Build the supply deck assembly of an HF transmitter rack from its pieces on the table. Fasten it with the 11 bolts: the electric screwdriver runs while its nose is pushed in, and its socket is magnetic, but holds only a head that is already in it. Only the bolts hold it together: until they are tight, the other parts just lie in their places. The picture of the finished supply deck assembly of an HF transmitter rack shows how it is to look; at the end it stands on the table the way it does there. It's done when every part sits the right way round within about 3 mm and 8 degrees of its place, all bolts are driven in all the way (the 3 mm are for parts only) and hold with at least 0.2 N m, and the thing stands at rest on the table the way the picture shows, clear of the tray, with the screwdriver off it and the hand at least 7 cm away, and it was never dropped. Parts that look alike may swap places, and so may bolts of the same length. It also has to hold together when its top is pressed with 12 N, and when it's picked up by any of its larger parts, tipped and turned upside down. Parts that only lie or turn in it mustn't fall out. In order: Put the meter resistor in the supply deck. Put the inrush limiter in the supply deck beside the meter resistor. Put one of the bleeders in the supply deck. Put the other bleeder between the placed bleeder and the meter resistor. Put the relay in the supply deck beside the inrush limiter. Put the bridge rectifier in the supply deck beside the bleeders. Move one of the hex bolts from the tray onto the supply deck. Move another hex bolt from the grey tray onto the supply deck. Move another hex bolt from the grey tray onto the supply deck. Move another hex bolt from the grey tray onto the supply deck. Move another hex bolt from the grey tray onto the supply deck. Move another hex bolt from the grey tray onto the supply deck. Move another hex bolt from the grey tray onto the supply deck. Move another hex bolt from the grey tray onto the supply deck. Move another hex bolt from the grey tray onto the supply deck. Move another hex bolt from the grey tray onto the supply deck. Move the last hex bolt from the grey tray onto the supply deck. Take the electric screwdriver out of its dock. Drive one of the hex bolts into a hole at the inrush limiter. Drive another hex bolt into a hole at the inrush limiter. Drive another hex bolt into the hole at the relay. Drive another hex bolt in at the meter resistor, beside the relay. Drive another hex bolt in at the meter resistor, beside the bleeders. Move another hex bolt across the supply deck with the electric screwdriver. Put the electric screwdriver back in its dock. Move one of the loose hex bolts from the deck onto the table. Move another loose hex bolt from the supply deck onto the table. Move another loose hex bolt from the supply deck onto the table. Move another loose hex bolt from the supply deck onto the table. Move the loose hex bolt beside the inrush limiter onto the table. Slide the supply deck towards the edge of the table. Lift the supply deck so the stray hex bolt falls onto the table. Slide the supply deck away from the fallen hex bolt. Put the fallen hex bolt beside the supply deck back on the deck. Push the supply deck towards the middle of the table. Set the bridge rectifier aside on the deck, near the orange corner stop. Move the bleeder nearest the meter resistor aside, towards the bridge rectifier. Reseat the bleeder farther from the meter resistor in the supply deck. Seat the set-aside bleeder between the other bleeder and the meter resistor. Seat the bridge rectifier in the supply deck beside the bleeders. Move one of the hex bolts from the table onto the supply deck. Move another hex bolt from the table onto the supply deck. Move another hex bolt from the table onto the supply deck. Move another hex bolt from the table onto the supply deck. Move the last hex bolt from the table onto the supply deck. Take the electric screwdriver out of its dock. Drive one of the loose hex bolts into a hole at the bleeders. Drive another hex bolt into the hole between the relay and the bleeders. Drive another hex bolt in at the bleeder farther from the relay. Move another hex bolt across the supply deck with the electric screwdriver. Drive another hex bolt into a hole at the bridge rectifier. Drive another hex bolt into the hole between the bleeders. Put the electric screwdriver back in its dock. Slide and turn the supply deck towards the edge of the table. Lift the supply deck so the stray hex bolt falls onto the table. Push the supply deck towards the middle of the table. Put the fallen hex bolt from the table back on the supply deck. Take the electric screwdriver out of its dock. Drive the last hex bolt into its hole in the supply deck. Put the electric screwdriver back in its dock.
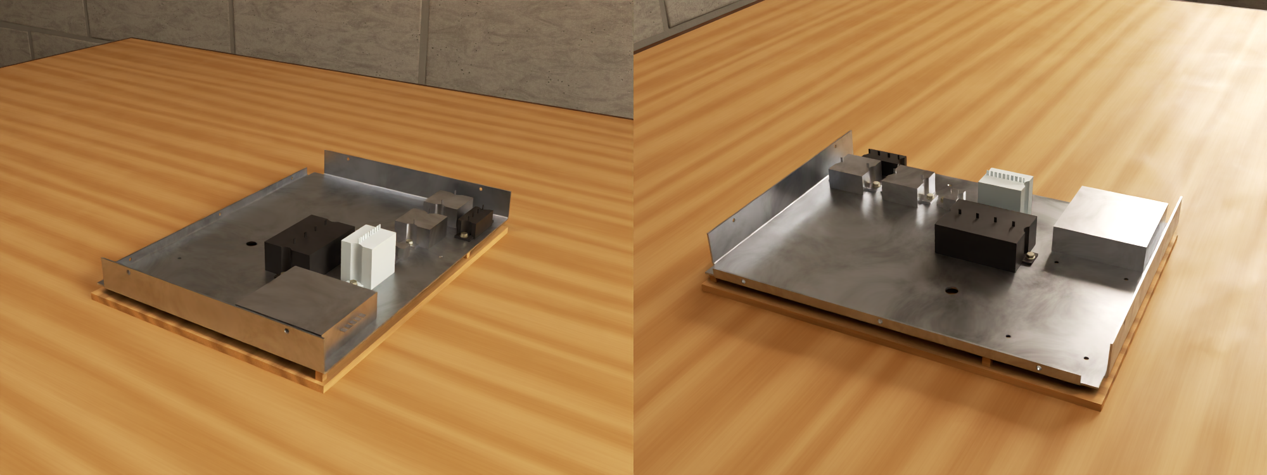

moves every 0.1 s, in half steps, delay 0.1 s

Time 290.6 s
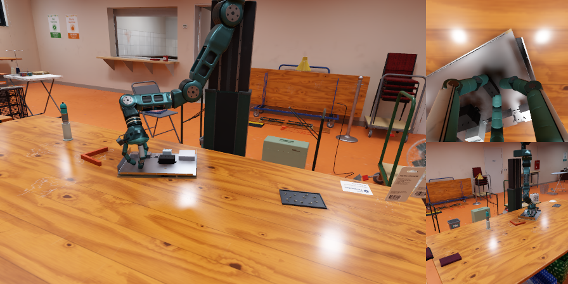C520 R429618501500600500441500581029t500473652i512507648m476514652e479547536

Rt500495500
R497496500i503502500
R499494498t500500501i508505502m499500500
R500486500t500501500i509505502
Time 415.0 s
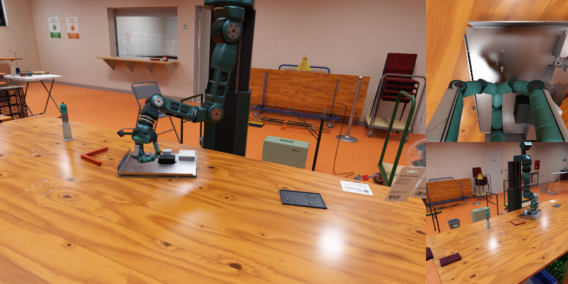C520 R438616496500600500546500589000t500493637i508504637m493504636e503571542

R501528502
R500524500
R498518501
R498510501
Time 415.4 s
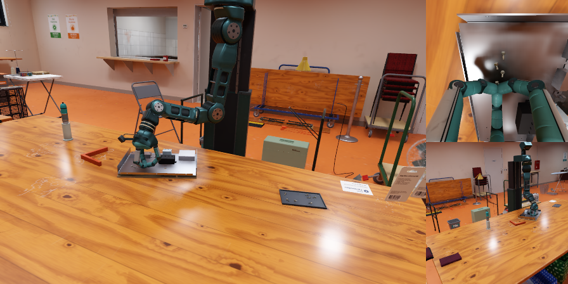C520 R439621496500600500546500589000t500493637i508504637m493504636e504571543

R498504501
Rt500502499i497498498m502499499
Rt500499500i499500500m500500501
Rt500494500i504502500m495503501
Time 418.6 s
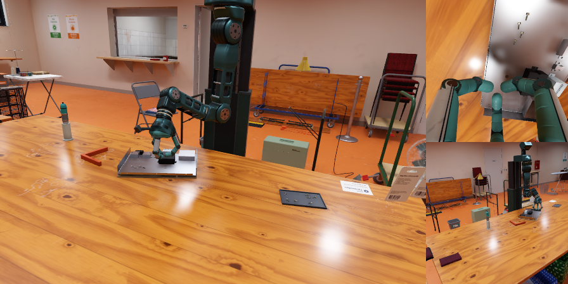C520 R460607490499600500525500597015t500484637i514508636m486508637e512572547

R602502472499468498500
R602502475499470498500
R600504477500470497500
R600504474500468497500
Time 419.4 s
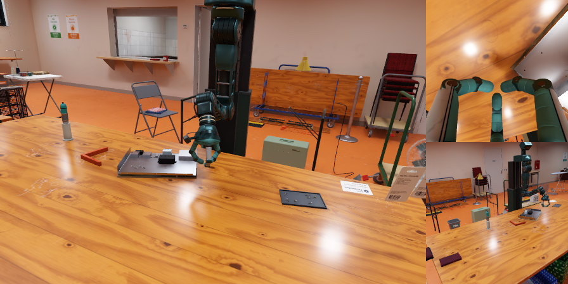C520 R502608479499600500479500598015t500484637i514508636m486508637e517572556

R603502474499468498500
R603502471499468498500
R603500471500470497500
R603498471500470497500
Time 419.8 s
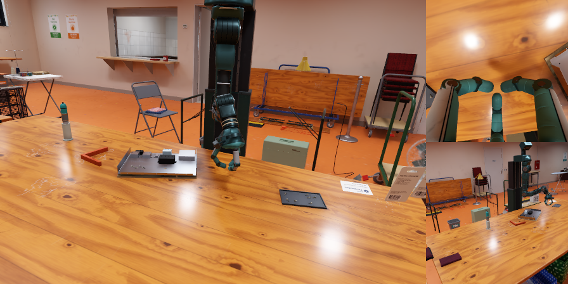C520 R524608474498600500458499591015t500484637i514508636m486508637e515572552

R605498473500468497500
R605500473500468497500
R605502470499468498500
R605504467499470498500
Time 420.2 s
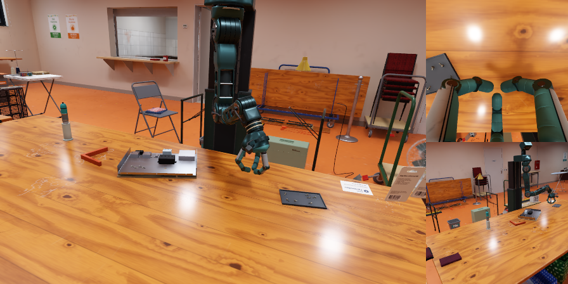C520 R546608468499600500438499578015t500484637i514508636m486508637e517572541

R604504468500470497500
R602504470500468497500
R602504472500468497500
R603504474499470498500
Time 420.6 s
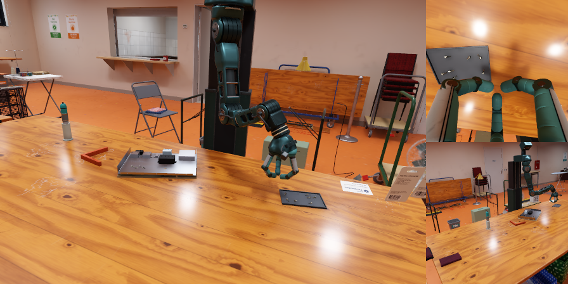C520 R567609462499600500422499562015t500484637i514508636m486508637e525569529

R593500475499472498500
R577496477499476498500
R557496484500482497500
R535500492500488497500
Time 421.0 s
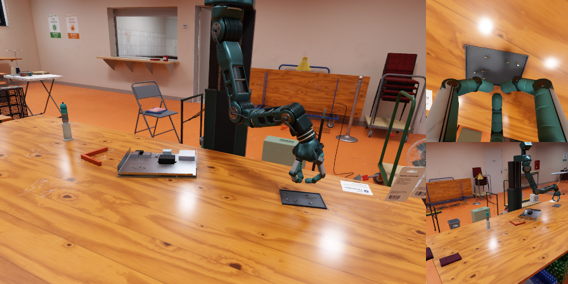C520 R587610456499600500411499545015t500484637i514508636m486508637e535564518

R516500494
hold
hold
R500500500
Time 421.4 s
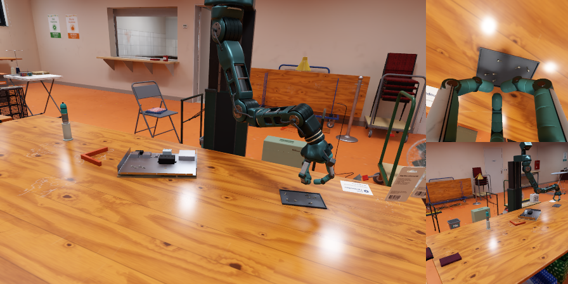C520 R592610455500600500408500540015t500484637i514508636m486508637e538562515

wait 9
R499500498
R494500484500502500500
R492500468500506500500
R491500458500510500500
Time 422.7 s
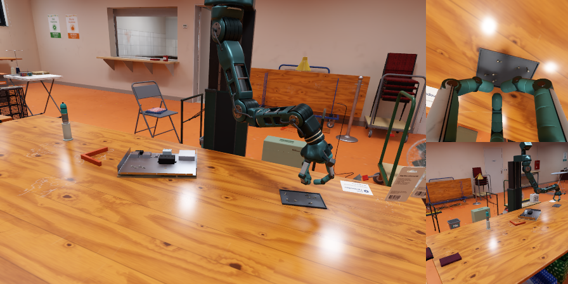C520 R591610454500600500409500541015t500484637i514508636m486508637e538561515

R490502459500510500500
R493500472
R497500490
hold
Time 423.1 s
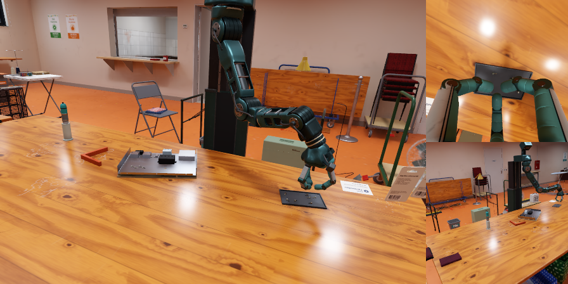C520 R590610446500600500411500546015t500484637i514508636m486508637e539559510

hold
hold
hold
hold
hold
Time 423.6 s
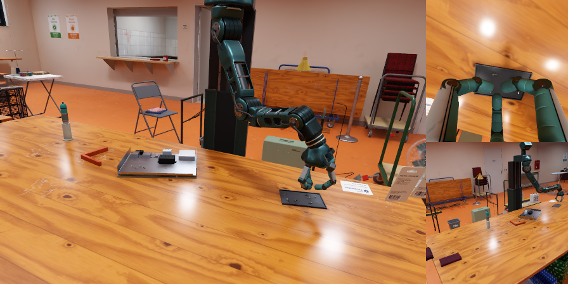C520 R590610446500600500411500546015t500484637i514508636m486508637e539559510

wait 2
R500502500
R500506500497502500500
R500516500
R501528502494502499500
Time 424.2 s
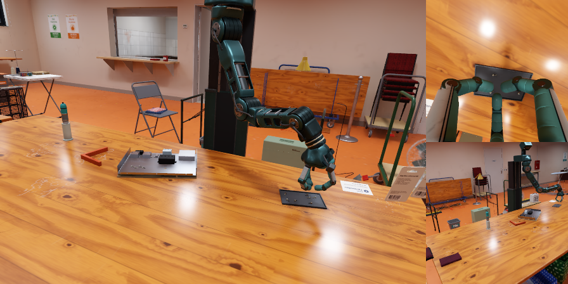C520 R590611446500600499412501547015t500484637i514508636m486508637e539559510

R503538500493502501500
R501542502493502501500
R500542503494502499500
R498538501494500499500
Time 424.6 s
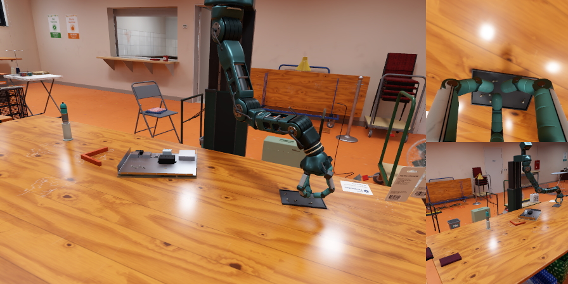C520 R590619446500600495412502548015t500484637i514508636m486508637e539560512

R498530501
R498524501
R498518501
R500512500
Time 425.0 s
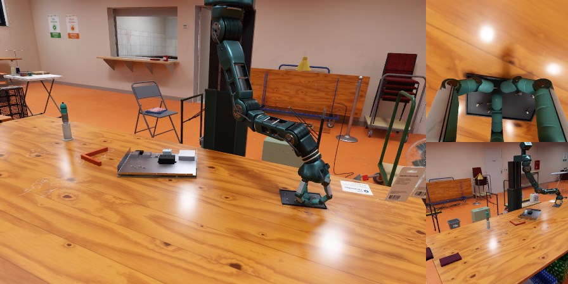C520 R590625446500600493412503547015t500484637i514508636m486508637e538561514

R500508500
hold
Rt500506499i497498501m504498500
hold
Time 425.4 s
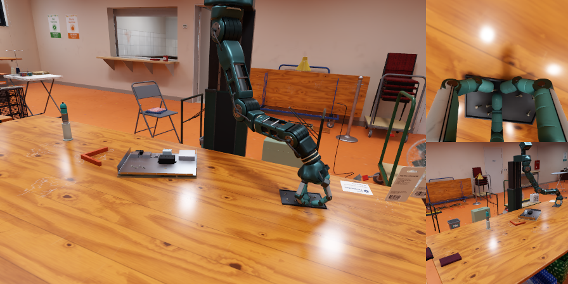C520 R590626446500600492412504547014t500485637i513508635m486508636e538561513

R498506501502498499500t500505499m504498500
Rt500504500i497498501m504498501
R500502500500498500500t500499500i497498501m499501501
Ri497498501
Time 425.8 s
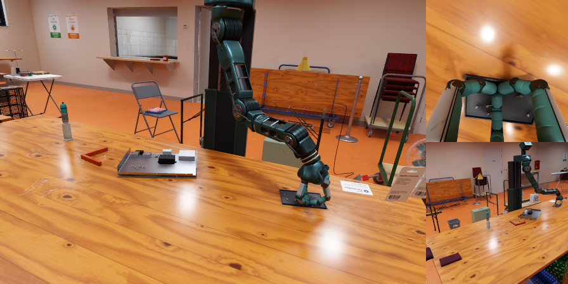C520 R590626446501600493412504547004t500491636i509505636m491505636e538561513

R502504499501496502500i496498500
Rt500501500i500500499m501500500
R500502500500500500500t500503499i498499498m503498499
Rt500505497i496498496m506497497
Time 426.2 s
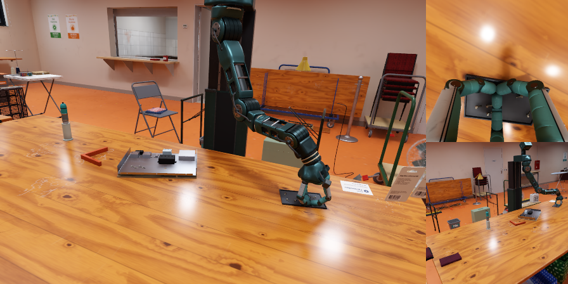C520 R590626446500600493411503545003t500489636i506504636m490506635e538560513

hold
Rt500504498i495497497m505497497
hold
R499500498t500502499i497498498m504498498
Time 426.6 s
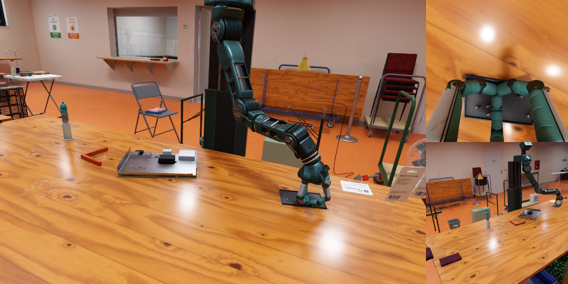C520 R590626446500600493411504545000t500492635i506504635m492505635e538561513

R499498498
R500490500
R500480500503500500500
R500466500
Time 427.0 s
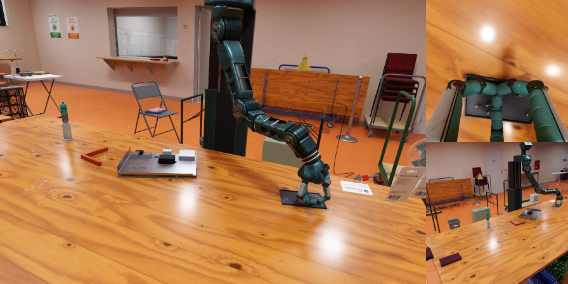C520 R590625446500600493411504545000t500492635i506504635m492505635e538561513

R499452498506500501500
R500444500507500499500
R502444499507502499500
R500458500507502502500
